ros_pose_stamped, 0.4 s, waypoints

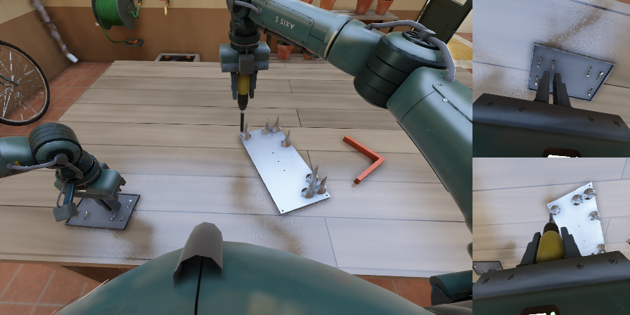R 601 -92 179, 2 0 -100, 0 -100 0, 35. L 389 258 29, 1 0 -100, 20 98 0, 8. Base. Camera 107 -10 484, 66 -8 -75, -13 -99 0
right_pose: {position: {x: 0.6005, y: -0.0921, z: 0.1794}, orientation: {x: 1.000, y: -0.002, z: 0.008, w: 0.001}}
right_gripper: {position: 0.0346}
left_pose: {position: {x: 0.3891, y: 0.2579, z: 0.0287}, orientation: {x: 0.102, y: 0.995, z: 0.000, w: 0.003}}
left_gripper: {position: 0.0081}
base: {forward: 0.0000, left: 0.0000, turn_left: 0.000}

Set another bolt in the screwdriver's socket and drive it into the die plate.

right_pose: {position: {x: 0.6005, y: -0.0927, z: 0.1790}, orientation: {x: 1.000, y: -0.002, z: 0.008, w: 0.001}}
right_gripper: {position: 0.0008}
left_pose: {position: {x: 0.3890, y: 0.2569, z: 0.0277}, orientation: {x: 0.102, y: 0.995, z: 0.000, w: 0.003}}
left_gripper: {position: 0.0090}
base: {forward: 0.0000, left: -0.0001, turn_left: 0.000}
